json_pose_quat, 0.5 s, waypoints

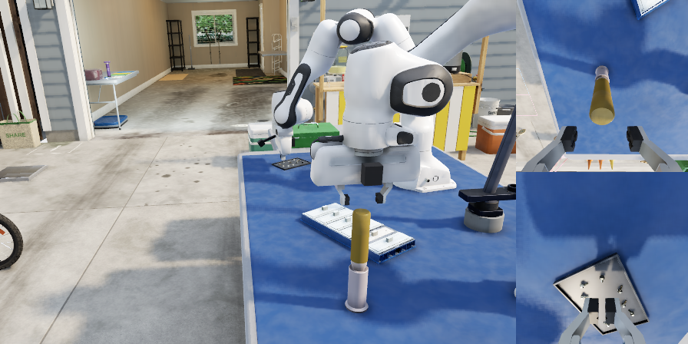R 515 -652 803, 0 -1 -100, 5 -100 1, 7. L 473 329 1011, 0 -1 -100, -100 0 0, 56. Camera 710 1047 1322, -5 -94 -33, -100 6 -3
{"right": {"position": [0.515, -0.652, 0.803], "rotation": [0.003, 1.000, 0.023, 0.000], "gripper": 0.007}, "left": {"position": [0.473, 0.329, 1.011], "rotation": [0.002, 0.708, -0.706, 0.003], "gripper": 0.056}}

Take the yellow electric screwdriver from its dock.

{"right": {"rotation": [0.003, 1.000, 0.023, -0.003], "gripper": 0.009}, "left": {"position": [0.473, 0.329, 0.992], "rotation": [0.002, 0.699, -0.715, 0.002]}}
